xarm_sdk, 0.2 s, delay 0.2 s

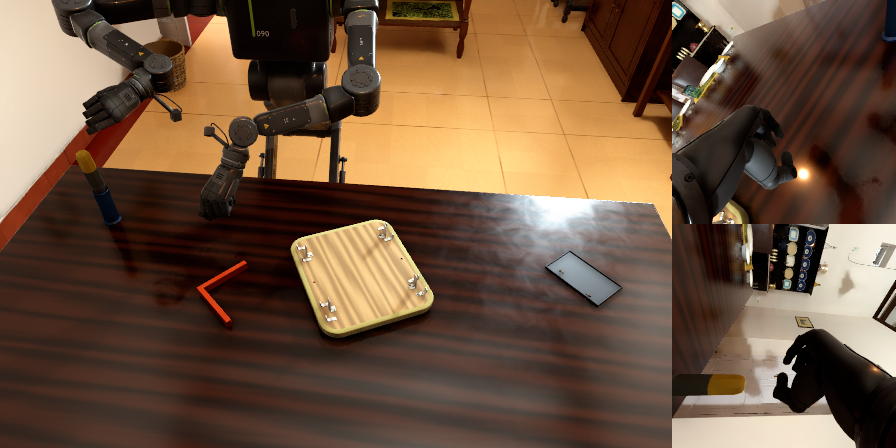R 509 -375 290, 37 -82 -43, 91 24 33, 5, tips 17 32 107, 18 62 107, 7 44 74, -10 40 66, -22 39 59. L 541 -85 80, 0 0 -100, -87 49 0, 13, tips 18 -27 106, 17 -67 108, 6 -43 74, -10 -41 66, -21 -39 59. Base. Camera 1468 303 943, -73 -8 -68, -10 100 -1
right.set_servo_cartesian([508.6, -374.5, 289.8, 142.7, 57.1, 72.2])
right.set_gripper_position(48)
right.move_thumb(17.3, 32.4, 106.5)
right.move_index(18.3, 61.9, 107.4)
right.move_middle(6.6, 43.7, 74.1)
right.move_ring(-9.8, 40.2, 65.8)
right.move_little(-21.6, 39.4, 59.3)
left.set_servo_cartesian([540.9, -85.4, 80.0, -179.9, 0.2, -119.6])
left.set_gripper_position(114)
left.move_thumb(17.6, -27.3, 106.2)
left.move_index(17.2, -66.9, 108.1)
left.move_middle(6.3, -43.5, 74.0)
left.move_ring(-9.7, -40.6, 65.7)
left.move_little(-21.5, -39.3, 59.4)
base.move(0.0, 0.0, 0.0)

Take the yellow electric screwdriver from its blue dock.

right.set_servo_cartesian([490.5, -374.4, 269.2, 145.4, 69.6, 86.4])
right.set_gripper_position(47)
right.move_thumb(17.3, 31.8, 106.5)
right.move_middle(6.6, 43.8, 74.2)
right.move_ring(-9.8, 40.7, 65.6)
right.move_little(-21.4, 39.3, 59.1)
left.set_servo_cartesian([541.2, -85.6, 80.3, -179.9, 0.3, -119.6])
left.set_gripper_position(116)
left.move_thumb(17.5, -27.3, 106.2)
left.move_index(17.0, -66.8, 108.0)
left.move_middle(6.3, -43.2, 73.3)
left.move_ring(-9.7, -40.6, 65.5)
left.move_little(-20.7, -38.8, 59.1)
base.move(-0.1, -0.2, 0.0)
